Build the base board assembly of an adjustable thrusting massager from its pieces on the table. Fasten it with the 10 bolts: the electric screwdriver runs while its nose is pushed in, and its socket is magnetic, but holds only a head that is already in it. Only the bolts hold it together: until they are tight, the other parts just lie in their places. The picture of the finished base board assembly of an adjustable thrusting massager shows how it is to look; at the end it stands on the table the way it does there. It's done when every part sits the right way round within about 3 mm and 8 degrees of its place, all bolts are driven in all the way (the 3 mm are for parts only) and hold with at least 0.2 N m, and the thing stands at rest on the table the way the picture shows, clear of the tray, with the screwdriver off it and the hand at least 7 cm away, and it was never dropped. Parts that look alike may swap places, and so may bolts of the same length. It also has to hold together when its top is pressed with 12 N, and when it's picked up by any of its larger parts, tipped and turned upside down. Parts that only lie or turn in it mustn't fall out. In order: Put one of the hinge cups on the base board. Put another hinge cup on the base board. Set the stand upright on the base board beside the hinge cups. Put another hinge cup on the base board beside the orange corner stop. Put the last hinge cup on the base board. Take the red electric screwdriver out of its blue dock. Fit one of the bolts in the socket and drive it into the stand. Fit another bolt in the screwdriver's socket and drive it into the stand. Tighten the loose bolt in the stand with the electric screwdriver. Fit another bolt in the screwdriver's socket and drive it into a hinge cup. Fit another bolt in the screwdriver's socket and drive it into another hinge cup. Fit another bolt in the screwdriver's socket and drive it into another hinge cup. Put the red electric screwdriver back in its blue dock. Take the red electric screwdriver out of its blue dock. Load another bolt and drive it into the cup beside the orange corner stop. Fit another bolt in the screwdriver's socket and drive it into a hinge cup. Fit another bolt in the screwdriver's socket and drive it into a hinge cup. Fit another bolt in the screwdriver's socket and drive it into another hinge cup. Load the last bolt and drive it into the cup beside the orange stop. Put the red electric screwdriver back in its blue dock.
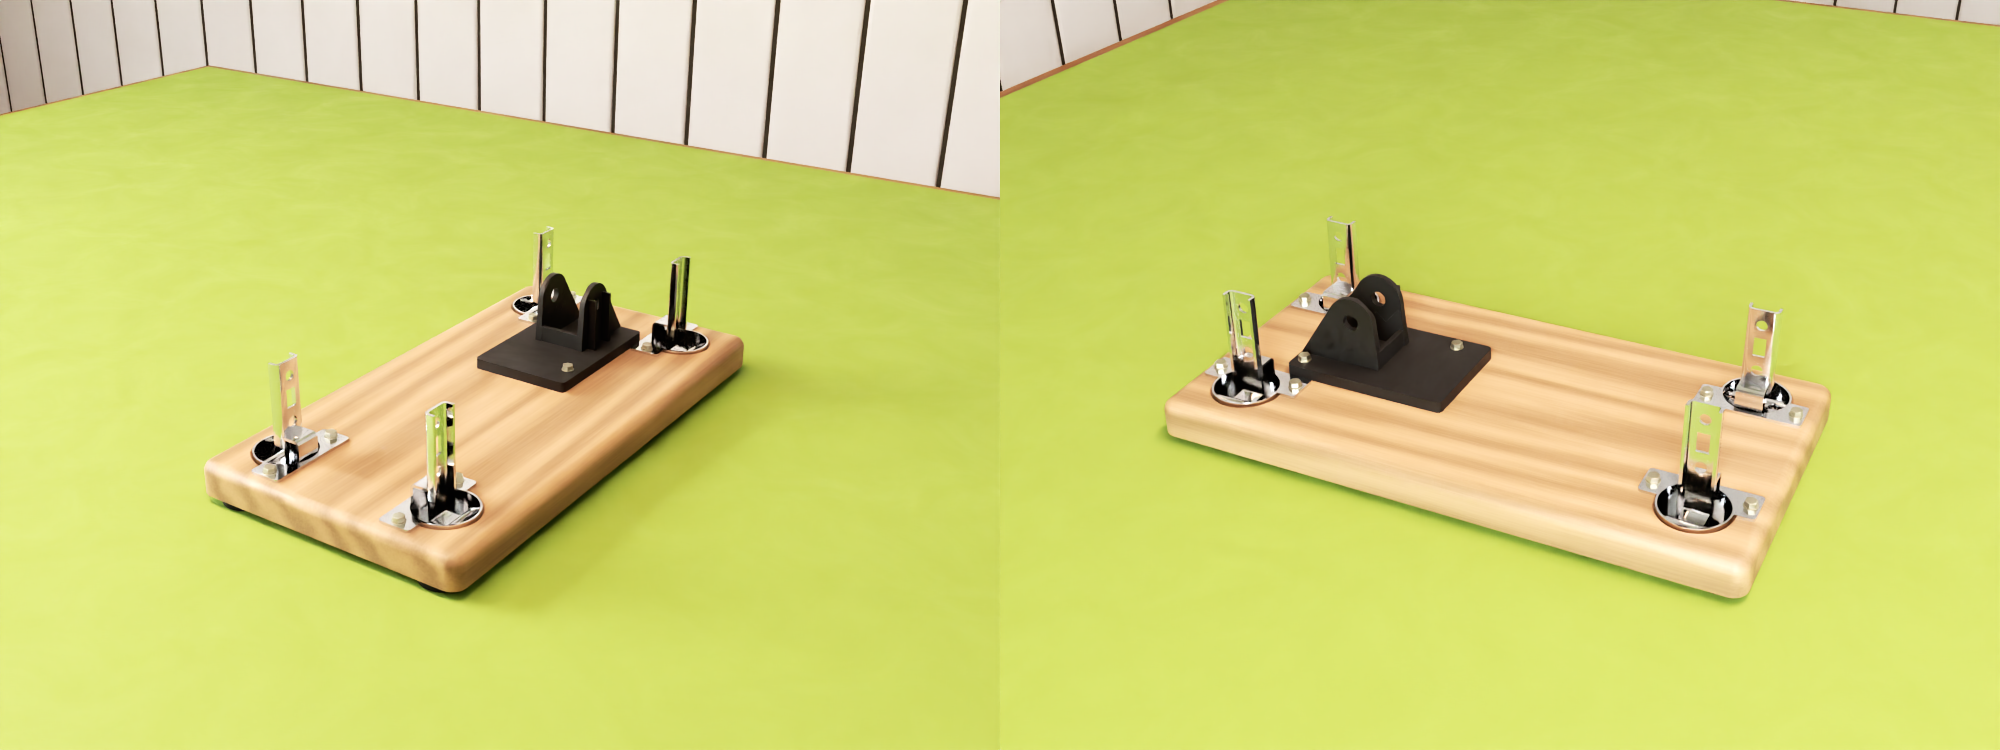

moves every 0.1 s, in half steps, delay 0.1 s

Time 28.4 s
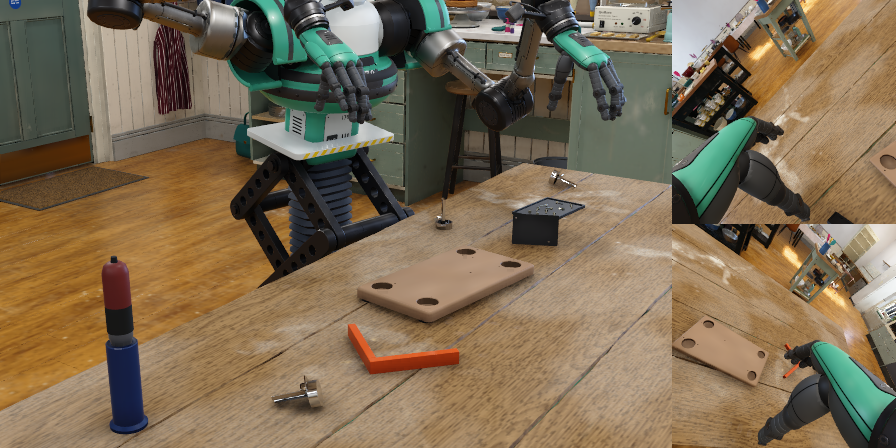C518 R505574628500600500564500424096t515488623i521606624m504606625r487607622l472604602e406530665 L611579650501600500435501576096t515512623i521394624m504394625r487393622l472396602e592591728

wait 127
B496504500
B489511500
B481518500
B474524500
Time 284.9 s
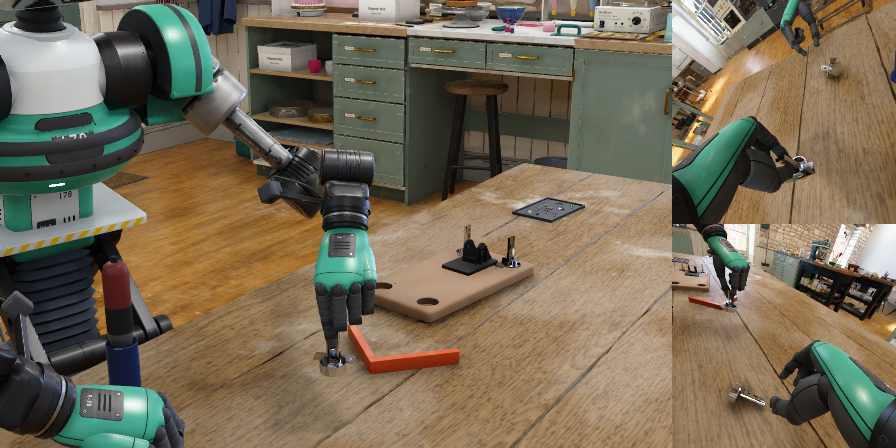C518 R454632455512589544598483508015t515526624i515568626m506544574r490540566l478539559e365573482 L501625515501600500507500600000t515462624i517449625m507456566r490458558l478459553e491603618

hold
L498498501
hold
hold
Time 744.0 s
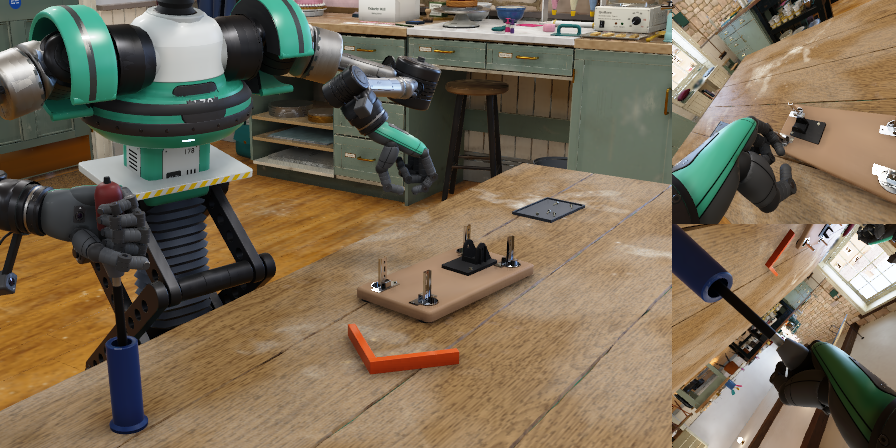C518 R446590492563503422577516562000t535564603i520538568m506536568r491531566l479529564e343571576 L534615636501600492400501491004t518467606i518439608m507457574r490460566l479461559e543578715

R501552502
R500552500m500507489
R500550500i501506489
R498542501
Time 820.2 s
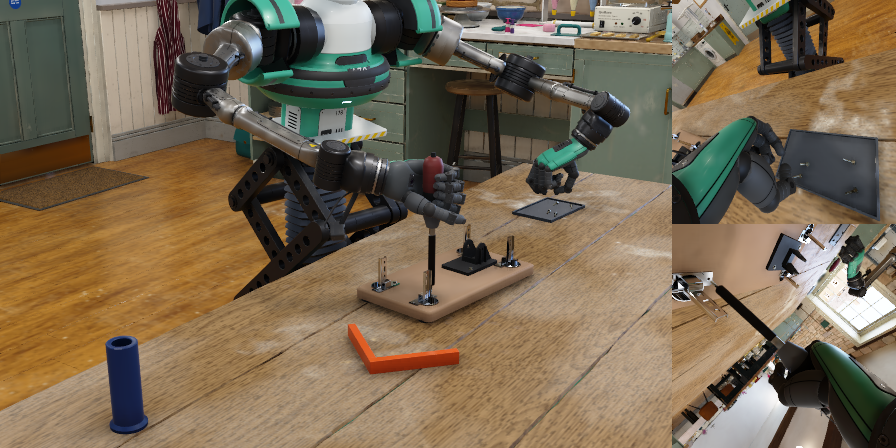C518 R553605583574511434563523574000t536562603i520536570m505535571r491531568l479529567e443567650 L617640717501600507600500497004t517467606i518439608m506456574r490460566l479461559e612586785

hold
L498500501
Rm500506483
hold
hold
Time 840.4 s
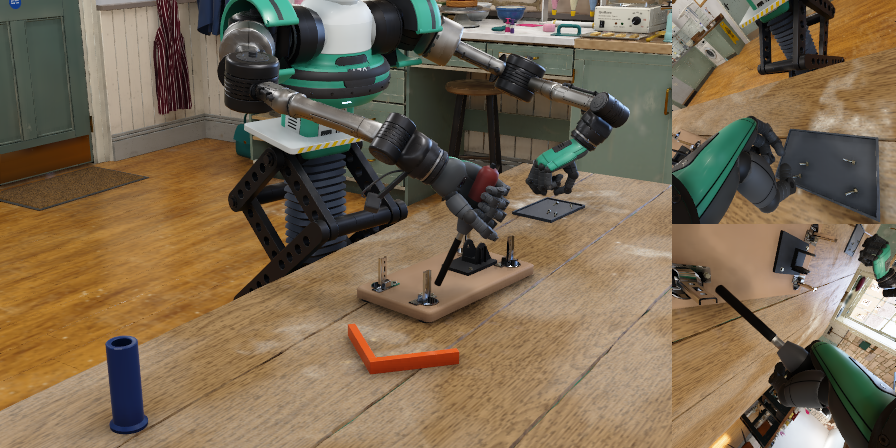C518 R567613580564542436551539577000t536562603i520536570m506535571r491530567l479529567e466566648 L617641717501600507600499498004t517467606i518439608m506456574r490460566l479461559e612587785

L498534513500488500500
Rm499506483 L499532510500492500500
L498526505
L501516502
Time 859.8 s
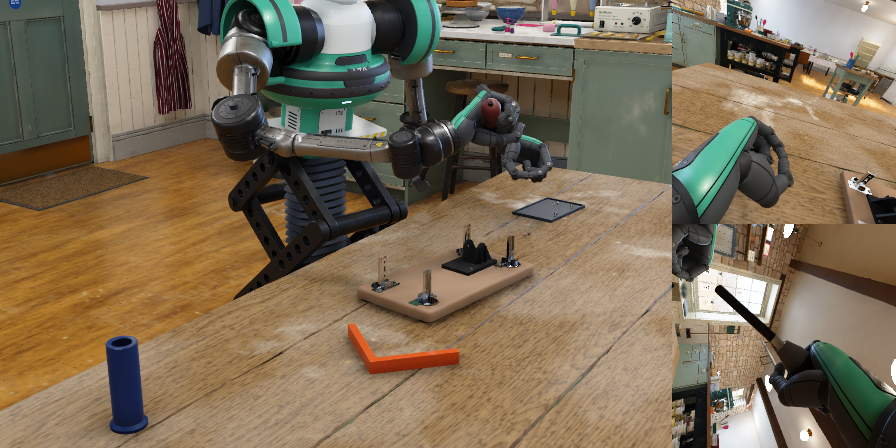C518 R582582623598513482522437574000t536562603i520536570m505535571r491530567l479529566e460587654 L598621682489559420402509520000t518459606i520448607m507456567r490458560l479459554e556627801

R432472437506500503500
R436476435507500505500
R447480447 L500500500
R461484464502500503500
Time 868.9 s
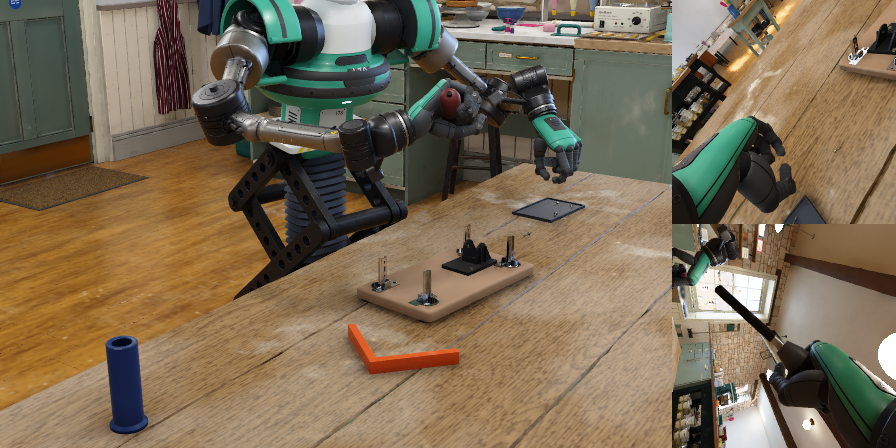C518 R564575606597517483524434571000t535562603i520536570m505535571r491530567l479529566e453580652 L612626696500600500453501588004t517467606i518439608m506456574r490460566l478461559e600603799

L501502497502518499500t500503500i499497500
L500504496502526499500t500504500i500497500
L497506495504532500500i500497500
L497506495504536500500t500504500i500496500
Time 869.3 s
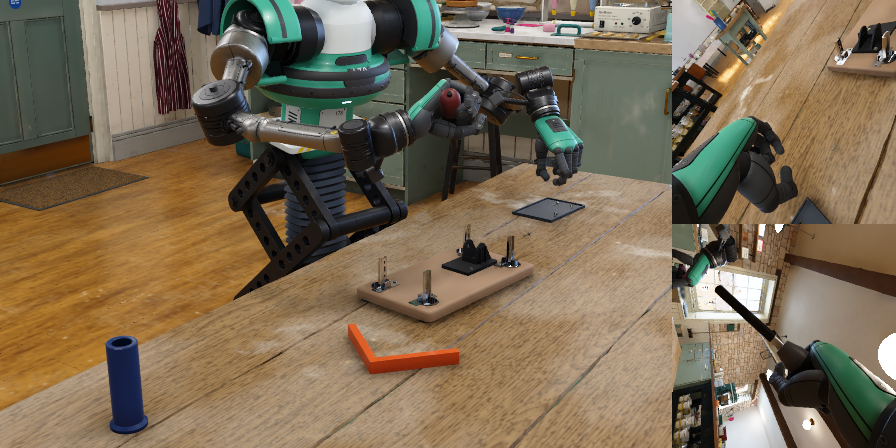C518 R564575606597517483524434571000t535562603i520536570m505535571r491530567l479529566e453580652 L612627695501600501466499594010t518471606i518436608m506456574r490460566l478461559e601602799

Rr499510483 L499504494503538498500i499497500
L497506495503536498500t499505500i499495500
L497506495504536500500t499503500i499497500
L499506494504536500500t499506500i499495500
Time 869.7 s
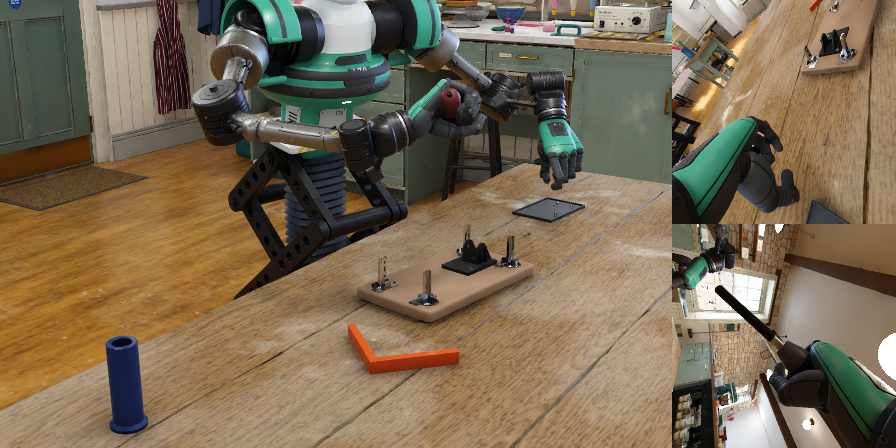C518 R565575606597517483524434571000t535562603i520536570m505535570r491530567l479529566e453580652 L612629694503600504492496600017t517476606i517430608m506456574r490460566l478461559e603600797

L498504492504536500500t500503500i500497500
L496504493504536500500t499506501i499494500
L496504493503538498500t500503501i500497500
L497506495503538498500t499506502i499494501
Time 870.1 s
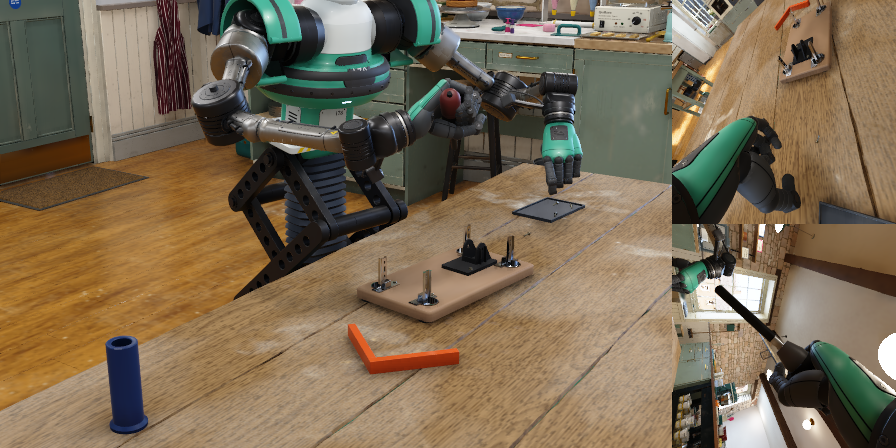C518 R565575606597517483524434571000t535562603i520536570m505535570r491530567l479529566e453580652 L611630692505600507519492598026t516481607i516425608m506456574r490460566l478461559e605599793

L499506494504536500500t500503500i500498500
L499504494504536500500t499506505i499494505
L497506495504536500500i499496505
L497506495503536498500t499506508i500496507
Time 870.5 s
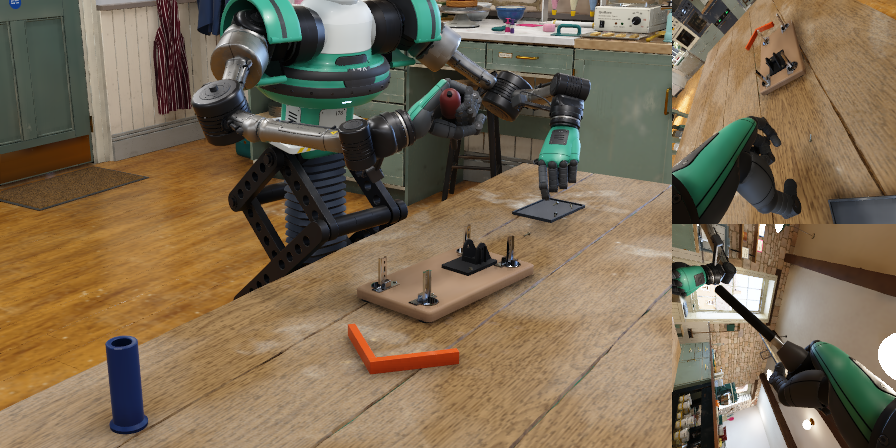C518 R565575606597517483524434571000t535562603i520536570m505535570r491530567l479529566e453580652 L611632691508599509545488589035t516487610i515419612m506456574r490460566l478461559e605598788

L497506495503536498500t500502504i500498504
L499506494506536499500t500504507i500498507
L497504495506536499500t500501503i500497504
L497504495504536500500t500504506i500497507
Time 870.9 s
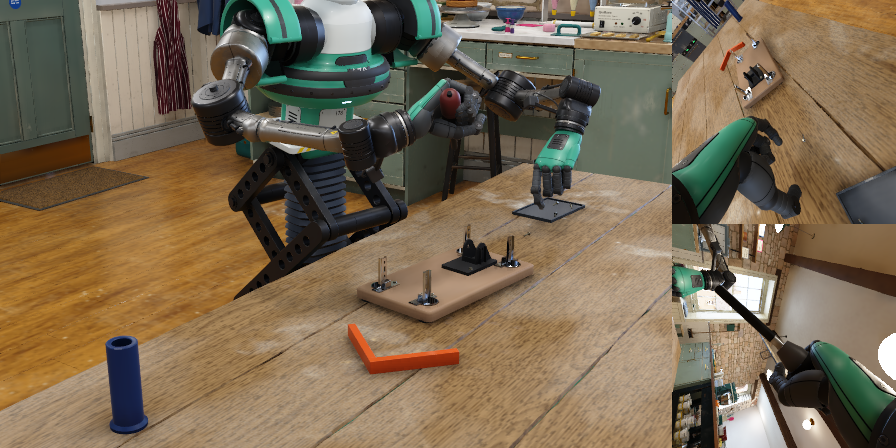C518 R564575606597517483524434571000t535562603i520536570m505535570r491530567l479529566e453580652 L611633690512599510567485573042t515492618i515414620m506456574r490460566l478461559e606596781

L497504495504534500500i500497503
L498504497503526498500t501505504i500495503
L499502498502516499500t500503502
L500500500500508500500t500503501
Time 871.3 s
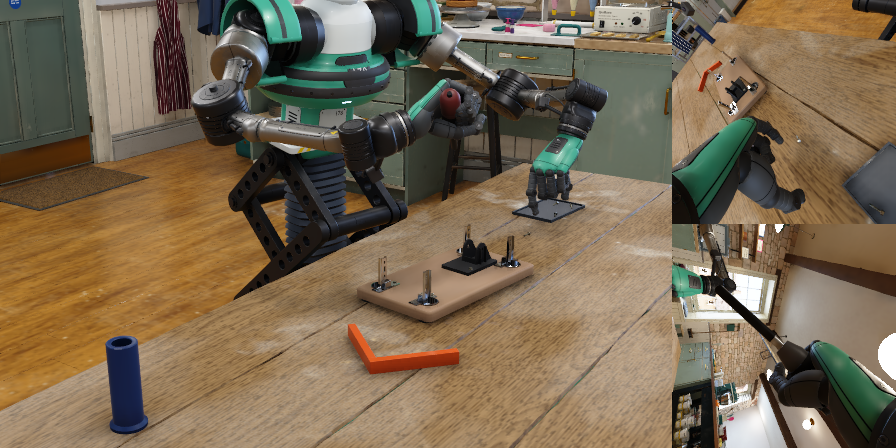C518 R564575606597517483524434571000t535562603i520536570m505535570r491530567l479529566e453580652 L610634689515598510581482556050t516497624i515408625m506456574r490460566l478461559e605594774

Lt500501500
Lt499501500
Ri502509489
hold
hold
hold
hold
Ri501509488
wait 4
Ri500509488
hold
hold
hold
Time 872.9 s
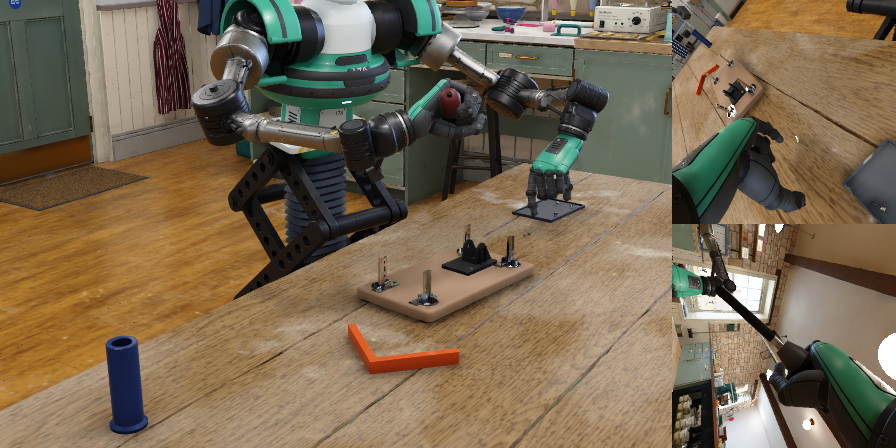C518 R564575606597517483524434571000t536562603i520536570m505535571r491530567l479529566e453580652 L611634689515598509582483555052t514499624i515407625m506456574r490460566l478461559e605594774

hold
hold
Ri501509488
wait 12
L497508502
L495526503
L493538504
L496538500
L497532499
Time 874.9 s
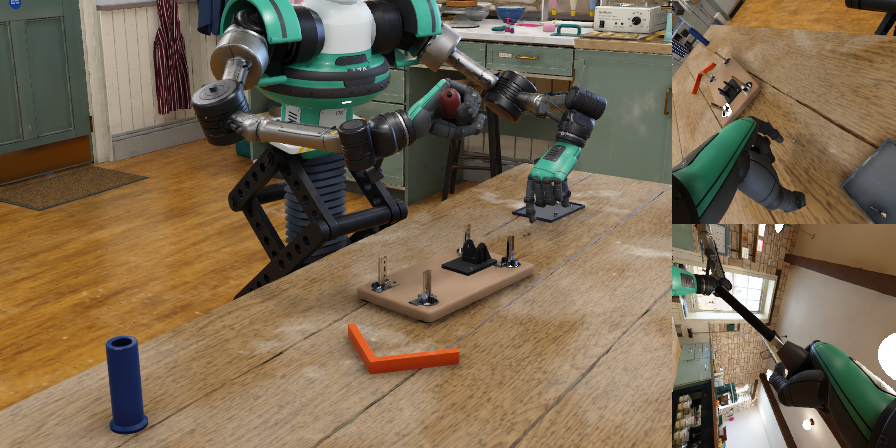C518 R564575606597517483524434571000t536562603i520536570m505535571r491530567l479529566e453580652 L610639689515598510582483555052t514499624i515407625m506456574r490460566l478461559e604596774

L497524499
L499516503
L499510507
Rr498510484 L498504513
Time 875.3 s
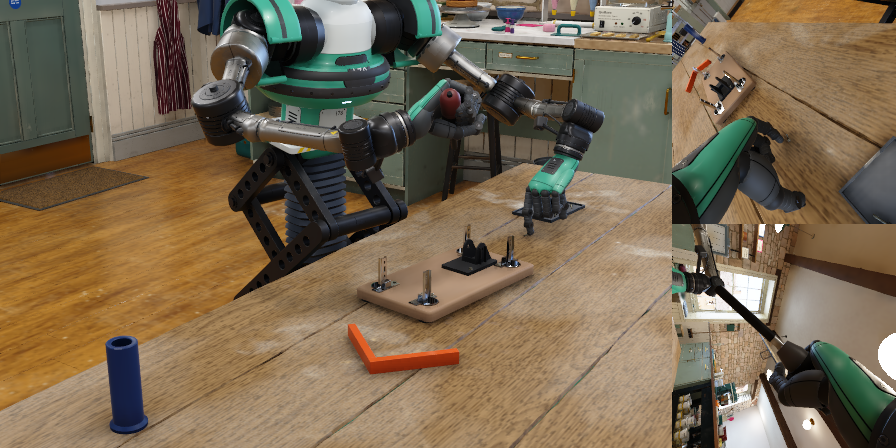C518 R564575606597517483524434571000t536562603i520536570m505535571r491530567l479529566e453580652 L609645689515598510582483555052t514499624i515407625m506456574r490460566l478461559e603598774

L496500514
L496498514
L493498511
L493500511
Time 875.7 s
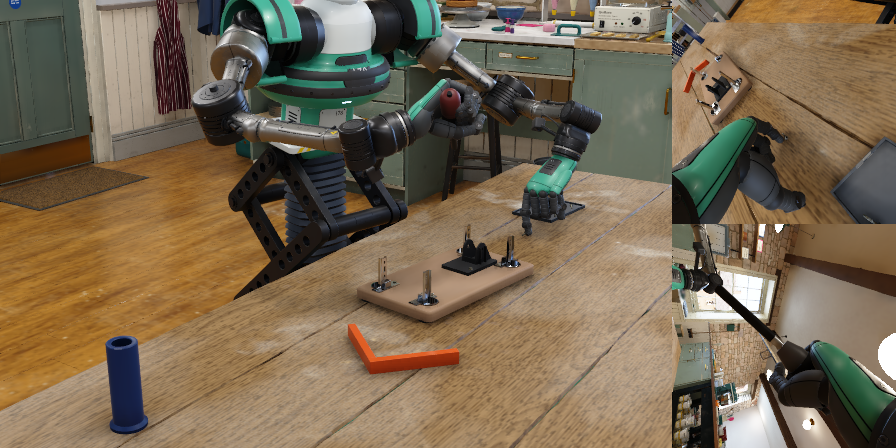C518 R564575606597517483524434571000t536562603i520536570m505535571r491530567l479529566e453580652 L609645691515598509582483555052t514499624i515407625m506456574r490460566l478461559e604598777

L490500510
L489498509
L488498507
L490500506
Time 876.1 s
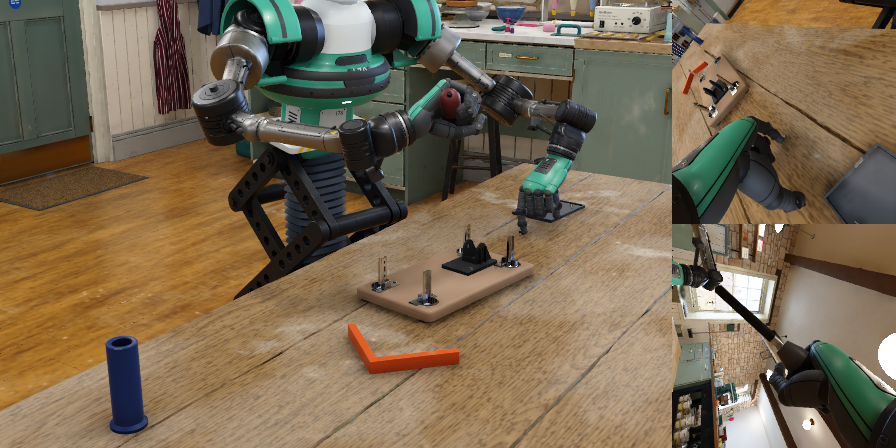C518 R565575606597517483524434571000t536562603i520536570m505535571r491530567l479529566e453580652 L607645693515598509582483555052t514499624i515407625m506456574r490460566l478461559e604599780

Rr499511484 L489500504
L488498502
L489494501
L491484500t501497499i500507494
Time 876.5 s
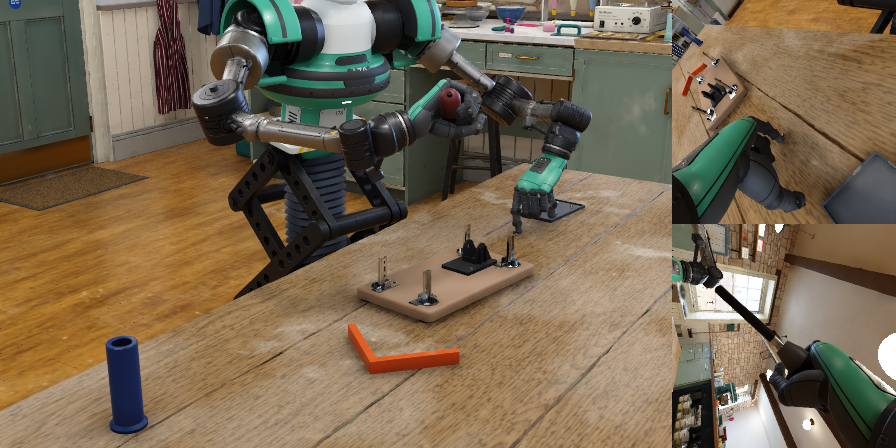C518 R565575606597517483524434571000t536562603i520536570m505535571r491530568l479529566e453580652 L604645694515598509582483555052t514499624i515407625m506456574r490460566l478461559e603600781

L495470498t501493494i500512486
L494466494499500503500t501488487i501512484
L488478486499502507500t501489484i502510489
Ri501509487 L481492479498502513500t501490488i502510496
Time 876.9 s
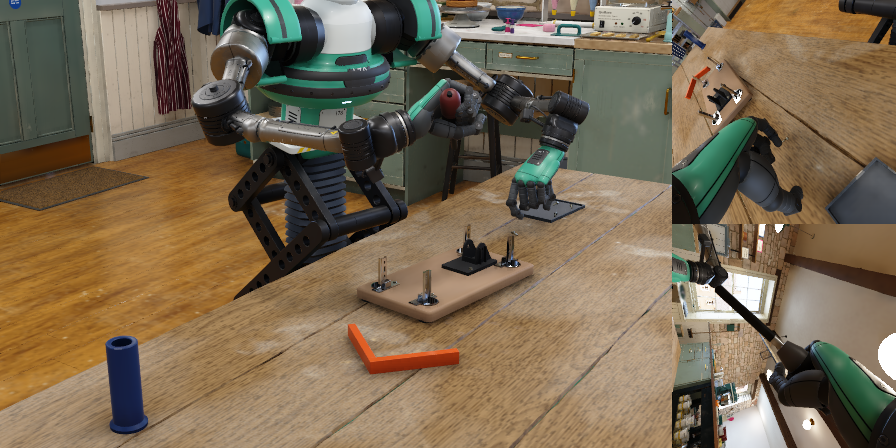C518 R564575606597517483524434571000t536562603i520536570m505535571r491530568l479529566e453580652 L603640693514599509582483555037t516490618i515421612m506456574r490460566l478461559e604599780

L479500475498500513500t501489494i501510499
L482502476498500513500t501490498i501512500
L482504476498500513500t501490500i501505500
L483504478497500511500i501505500
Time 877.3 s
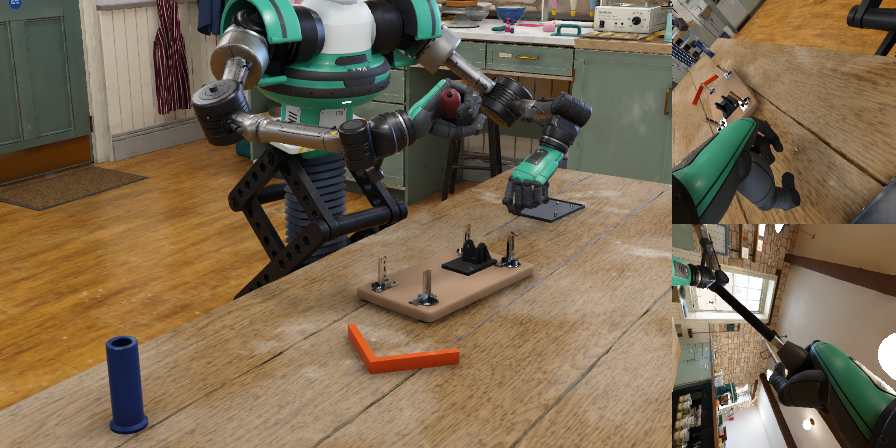C518 R565575606597517483524434571000t536562603i520536570m505535570r491530568l479529566e453580652 L598640688505600508584491554017t517477606i517434608m506456574r490460566l478461559e602599775

L483502478497500511500t500495500
Rr499510483 L487500482496500509500t499502499i500503499
L492500491t500497497i501509496m500500498r500499498l501499499
Lt501488494i502515492m500500497r500500497l501500497
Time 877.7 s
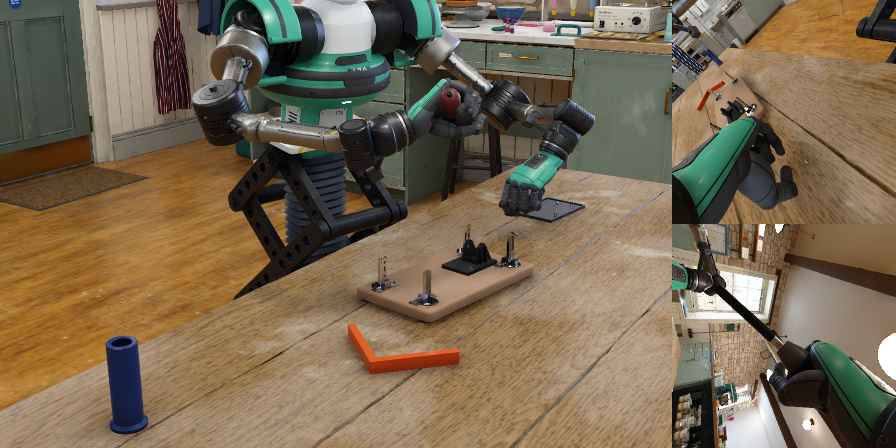C518 R564575606597517483524434571000t536562603i520536570m505535570r491530567l479529566e453580652 L595641684497600506584499554008t517470606i518439607m506456574r490460566l478461559e600600771

Lt502482491i503517490m500500497r500500497l501500497
Lt500503503i498492504m500500502r500500502l500500502
L501500502t500505504m500500502r500500502l500500502
Li498490505m500500502r500500502
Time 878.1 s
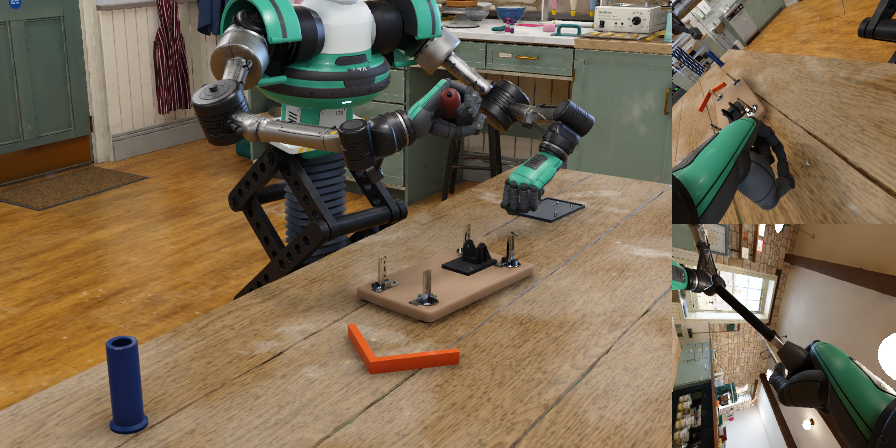C518 R564575606597517483524434571000t536562603i520536570m505535570r491530567l479529566e453580652 L595641683497600506584500554000t518462602i520449603m507457572r490460564l479461557e600600771

Lt500502501r500500501l500500501
hold
hold
hold
Ri501509488r498510483
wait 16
Rr499511484
hold
hold
hold
L499502503
L497514506500502500500
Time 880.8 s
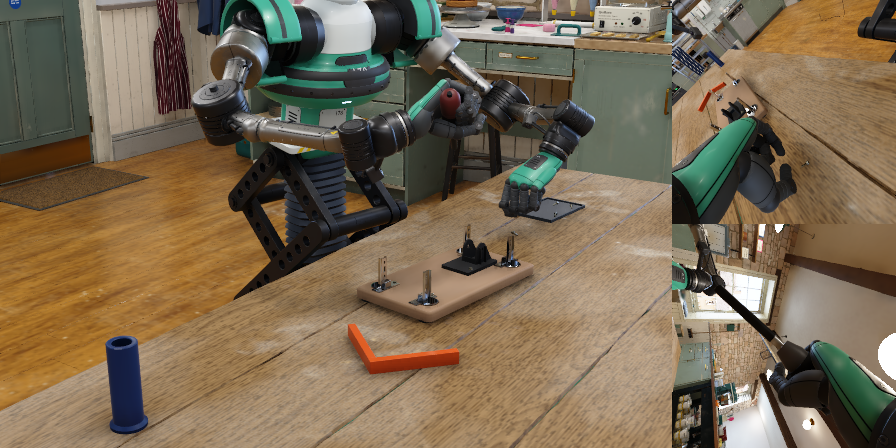C518 R564575606597517483524434571000t536562603i520536570m505535571r491530567l479529566e453580652 L595641683497600506584499554004t518467606i518439608m507457574r490460566l479461560e600600771

L495528512500504500500
L495536512501504502500
L497534511500504500500
L497530506
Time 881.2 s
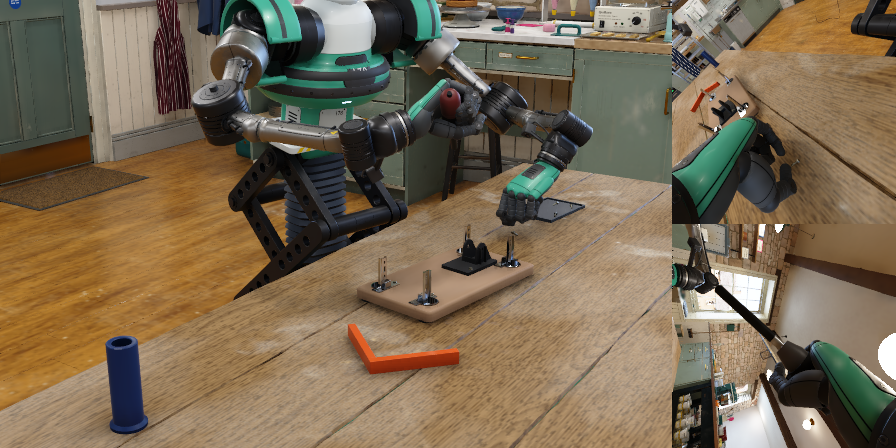C518 R564575606597517483524434571000t536562603i520536570m505535571r491530567l479529566e453580652 L594647685496600506585500552004t518467606i518439608m507457574r490460566l479461560e599602772

L499524503500502500500
L498514501
hold
hold
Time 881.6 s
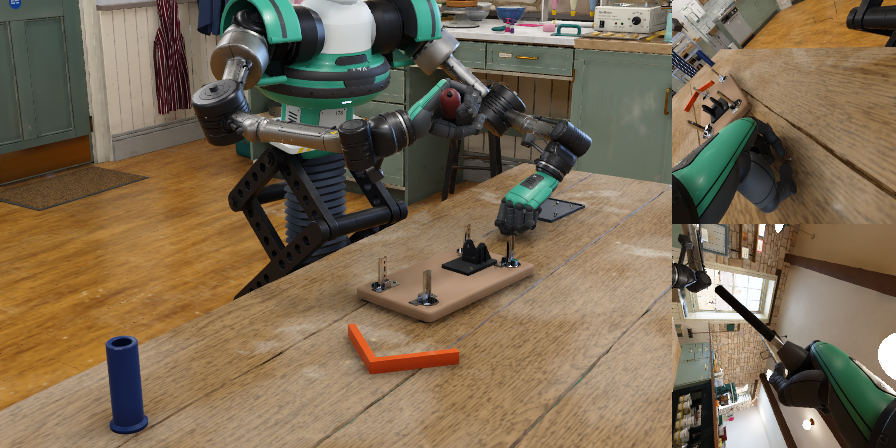C518 R565575606597517483524434571000t536562603i520536570m505535571r491530567l479529566e453580652 L594651686497600506586500551004t518467606i518439608m507457574r490460566l479461560e598603772

L501498502
hold
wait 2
Rr498510483 L498502501
L498504501
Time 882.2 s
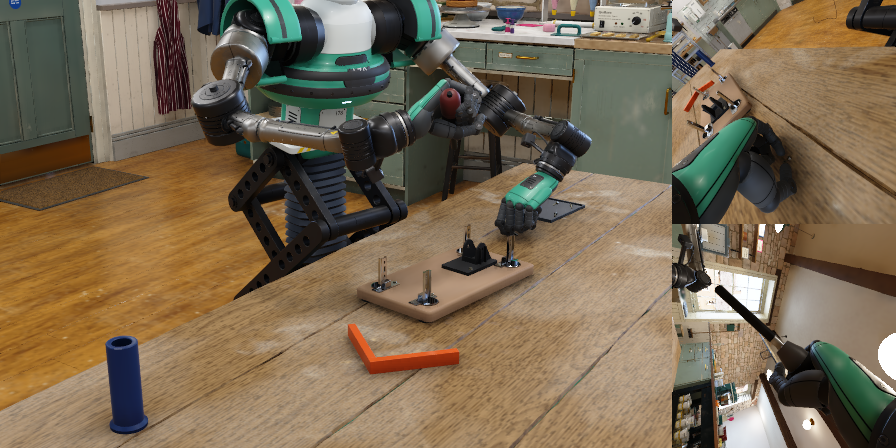C518 R564575606597517483524434571000t536562603i520536570m505535570r491530567l479529566e453580652 L594651686497600506586500551004t518467606i518439608m507457574r490460566l479461560e598603773

L500504500
L500504500
L500504500
L500498500
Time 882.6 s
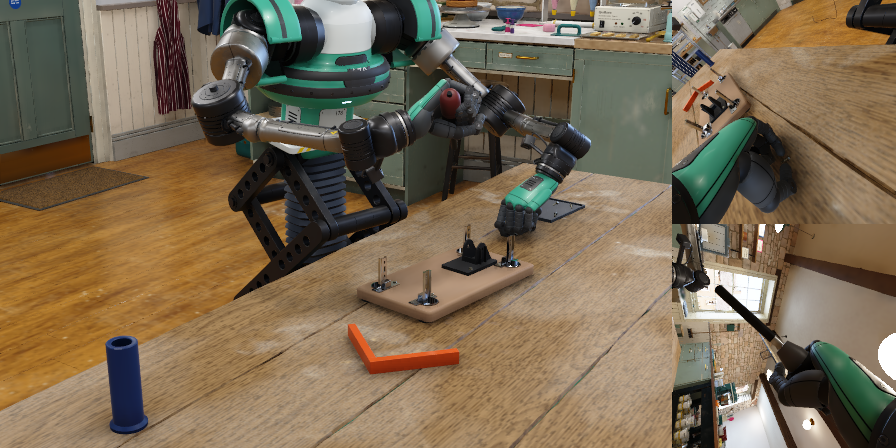C518 R564575606597517483524434571000t536562603i520536570m505535571r491530567l479529566e453580652 L594652686497600506586500551004t518467606i518439607m507457574r490460566l479461560e598603772

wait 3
Rr499510483
hold
hold
L498500501i500501500
Lt500498500i500503499m500500499r500500499l500500499
Lt500497499m500500497r500500497l500500497
Lt500496499i501503499m500500497l501500497
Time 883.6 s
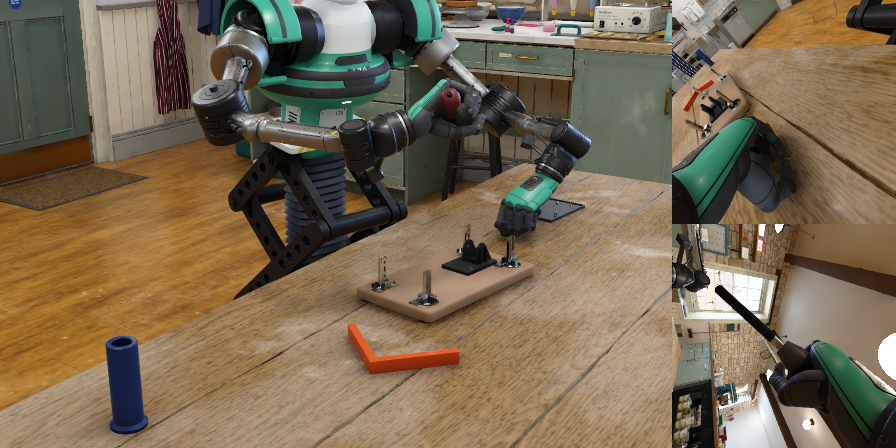C518 R564575606597517483524434571000t536562603i520536570m505535570r491530567l479529566e453580652 L594652686497600506586500551003t518467606i518440608m507457573r490460566l479461560e598603772

Lm500500497r500500497l501500497
Li500502499m500500497r500500497l501499497
Lt500498499i500502499m500500497r500500497
Lm500500497r500500497l500499498
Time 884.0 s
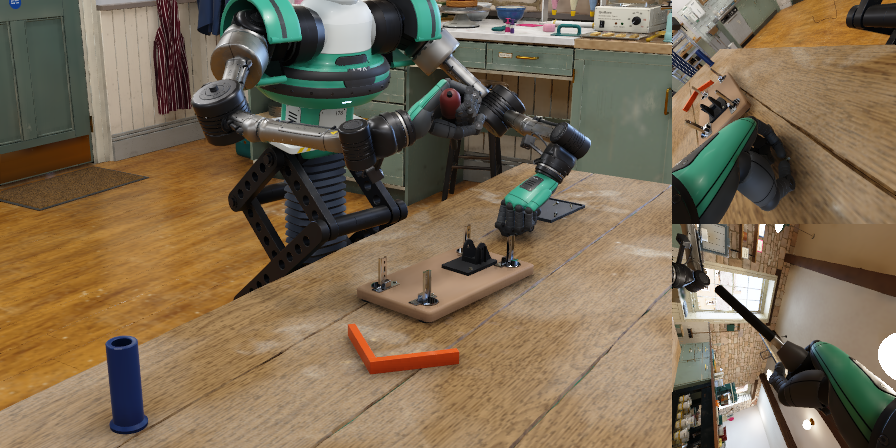C518 R565575606597517483524434571000t536562603i520536570m505535570r491530567l479529566e453580652 L594652686497600506586500551000t518463605i519443607m507457569r490460562l479461555e598604772

L500500500i500501500m500500497r500499498
L500502500t500499500i500501500m500499498r500499498l500499499
Lr500499499l500499499
L499500503t500499500i500501500r500499499
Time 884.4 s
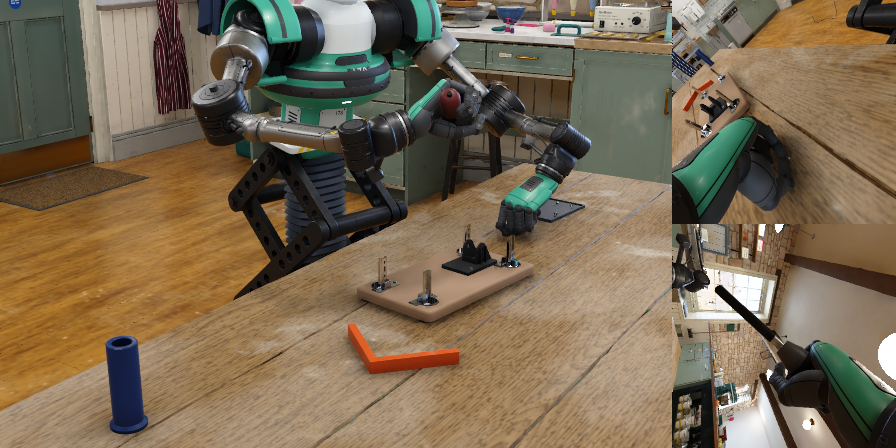C518 R564575606597517483524434571000t536562603i520536570m505535570r491530567l479529566e453580652 L594652686497600506586500551000t518461604i519445606m507456566r490459559l479460553e598604772

Lt500499500i500501500
Lt500499500i500501500m500500499
Lt500499500i500501500
L500500500t500499500r499499499
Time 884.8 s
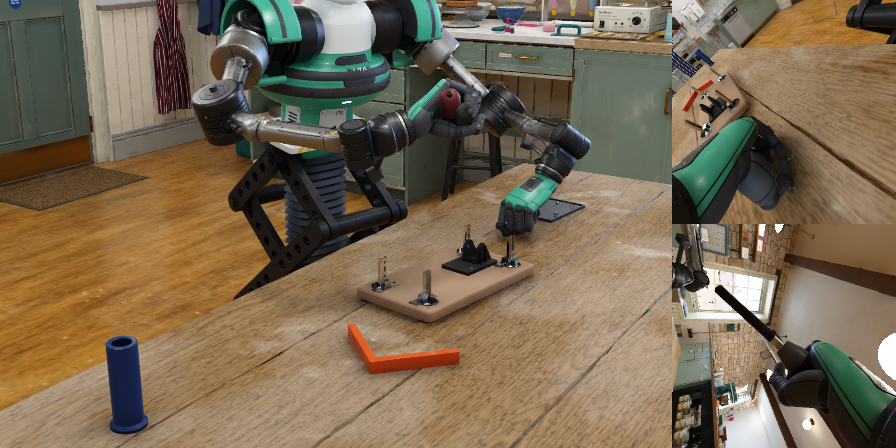C518 R564575606597517483524434571000t536562603i520536570m505535570r491530567l479529566e453580652 L594652686497600506586500551000t518460604i519446606m507456565r490458558l479459553e598604773

Li500501500
Lt500499500
hold
Lt500498500i500502500
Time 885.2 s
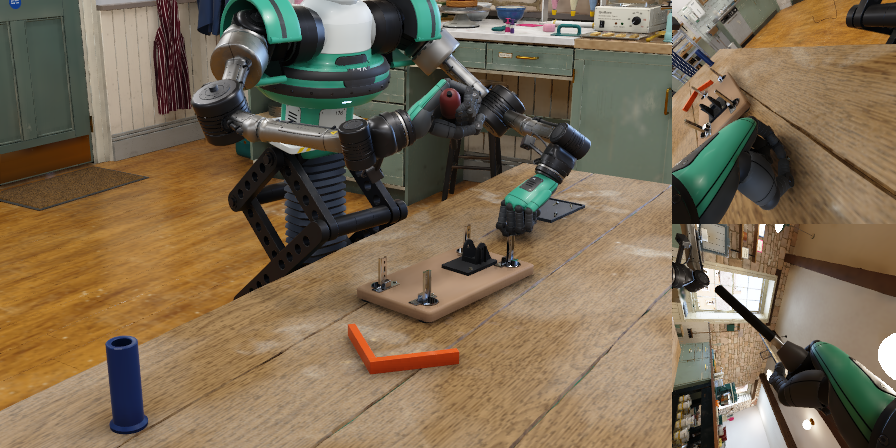C518 R564575606597517483524434571000t536562603i520536570m505535570r491530567l479529566e453580652 L594652686497600506586500551000t518460605i519446606m507456564r490458558l479459552e598604772

hold
hold
Lt500498499
Rm499507484
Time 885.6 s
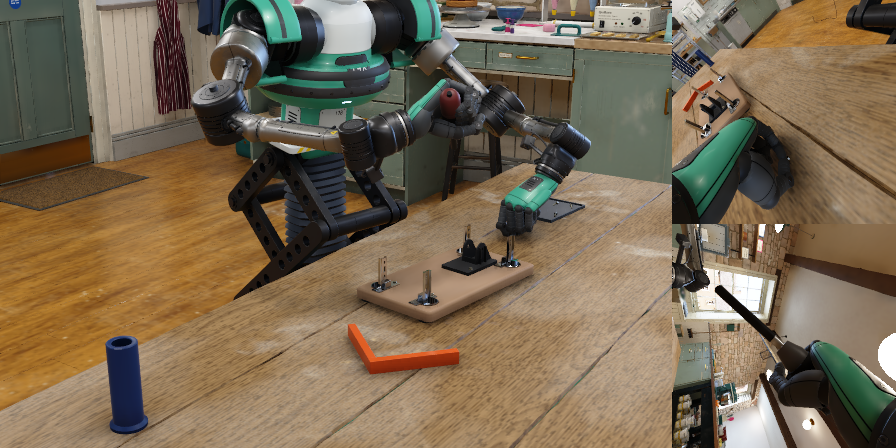C518 R564575606597517483524434571000t536562603i520536570m505535570r491530567l479529566e453580652 L594652686497600506586500551000t518460605i519446607m507456564r490458558l479459552e598604772

hold
hold
hold
Le478520494
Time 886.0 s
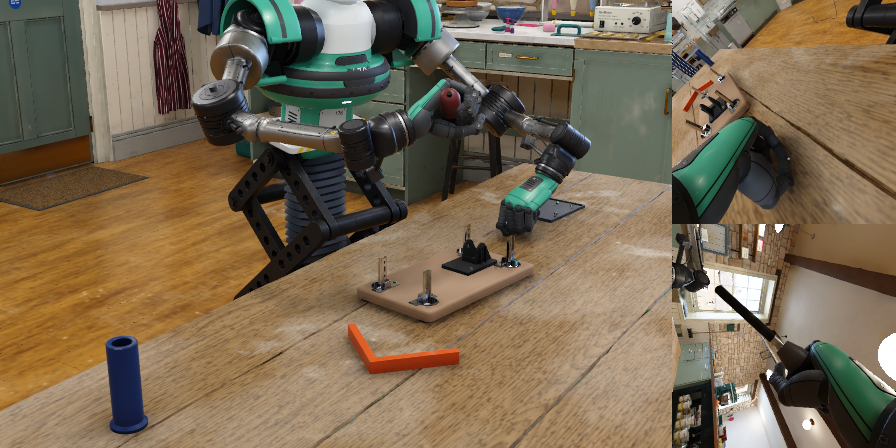C518 R564575606597517483524434571000t536562603i520536570m505535571r491530567l479529566e453580652 L594652686497600506586500551000t518460605i519446607m507456564r490458558l479459552e598604772

L500498500
L498494501m500500501
L499488503r500500501
Rm500506483 L499484503t500499500
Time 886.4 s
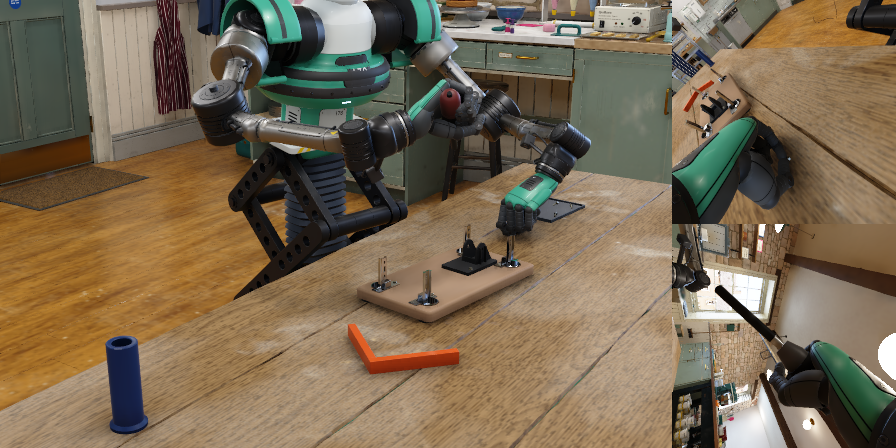C518 R564575606597517483524434571000t536562603i520536570m505535571r491530567l479529566e453580651 L593652686497600506586500551000t518460605i519446607m507456565r490458558l479459552e595606772

L500478500m500500501l500500501
L500470500r500501501
L498474501m500500501l500501501
L498486501
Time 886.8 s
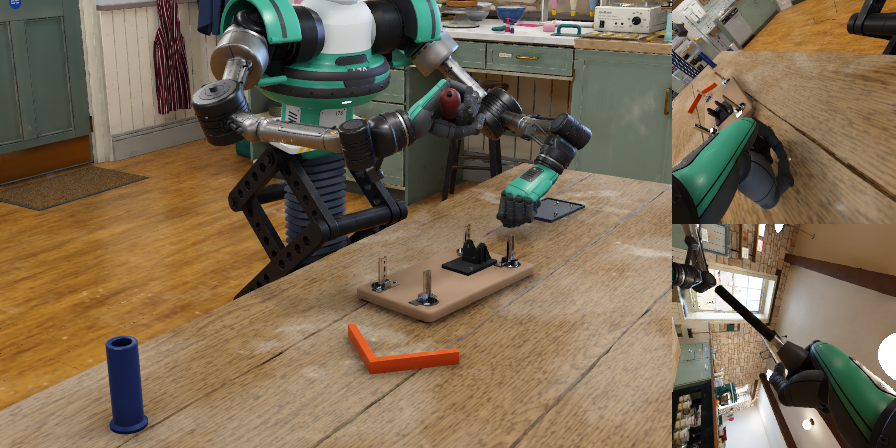C518 R564575606597517483524434571000t536562603i520536570m505535570r491530567l479529566e453580651 L594647686497600506586500551000t518460605i519446607m507456566r490458559l478459553e596605772

Lm500500501
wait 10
Rr498511484
Rm500507483 L500498500
L500490500501496497500
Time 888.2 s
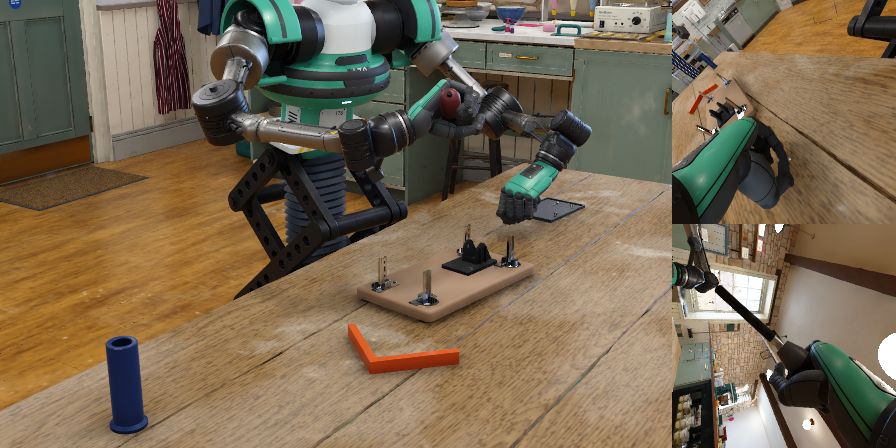C518 R564575606597517483524434571000t536562603i520536570m505535571r491530567l479529566e453580651 L593646686497600506586500551000t518460605i519446607m507456567r490459559l478460554e596605772

L500478500502492496500
L500476500506484494500
L501484497509474492500
Ri500509488 L501492497511468491500
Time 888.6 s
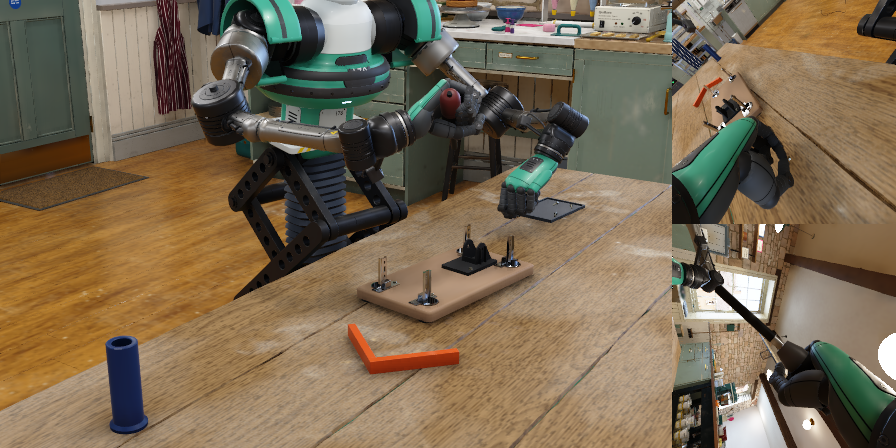C518 R564575606597517483524434571000t536562603i520536570m505535571r491530567l479529566e453580651 L594642686499600509581495558000t518460605i519446607m507456567r490459559l478460554e597604772

L502492499513466490500
Rr499510484 L503492501512466489500
Ri501509488 L502492499512466489500
L501492497510466490500
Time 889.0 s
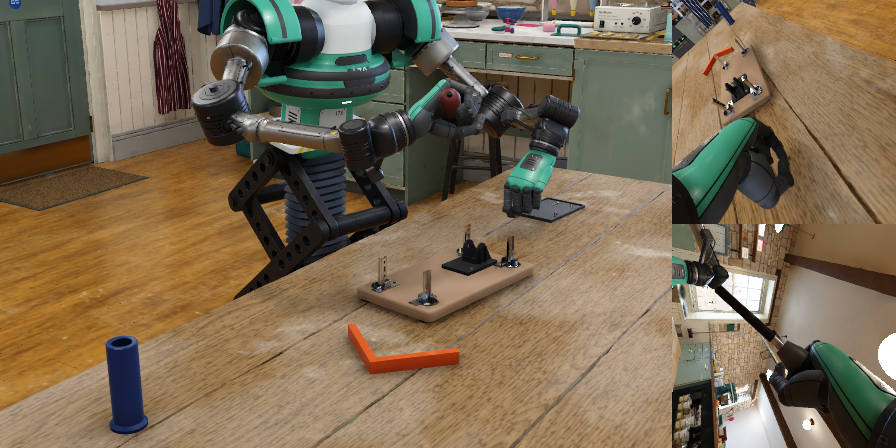C518 R565575606597517483524434571000t535562603i519536570m505535571r491530567l479529566e453580652 L594641686503598518563484576000t518460605i519446607m507456567r490459559l478460554e597604774

L501490497510466490500
L501492497513466490500
L501492497513468490500
L501492497510466490500
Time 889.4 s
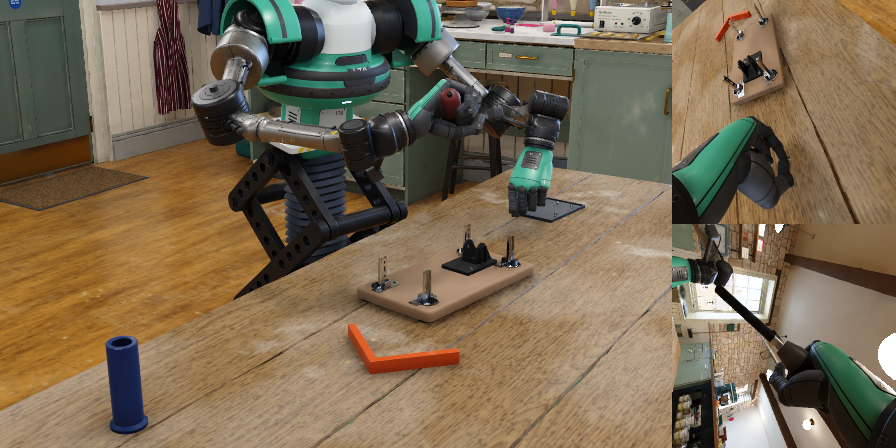C518 R565575606597517483524434571000t535562603i520536570m505535571r491530567l479529566e453580652 L595639685504596528541473587000t518460605i519446607m507456567r490459559l478460554e597604773

L502490499508466491500
L503490501507464492500
L503490501505464493500
L503492501502464495500
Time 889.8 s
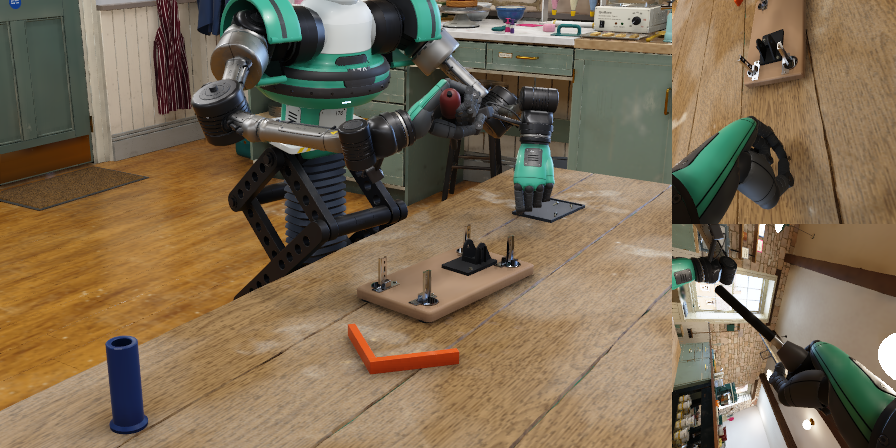C518 R564575606597517483524434571000t535562603i520536570m505535571r491530567l479529566e453580652 L595637685502594534515466593000t518460605i519446607m507456567r490459559l478460554e597604772

Rm501506483 L503490501500464496500
L503490501498464497500
L504490500496464498500
L504492500495464498500
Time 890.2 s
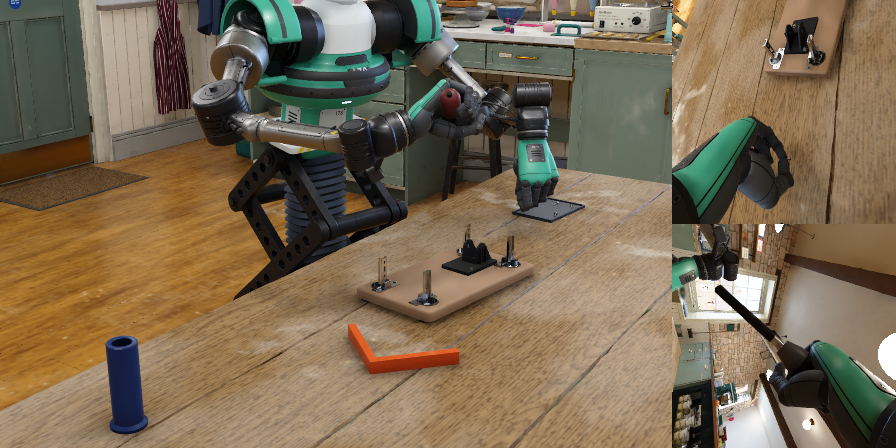C518 R564575606597517483524434571000t535562603i520536570m506535571r491530567l479529566e453580651 L596635685496594533489467594000t518460605i519446607m507456567r490459559l478460554e596605772

L503492501492464498500
Rm500506483 L502492503489464497500
L504490502487466498500
L505490504487466501500
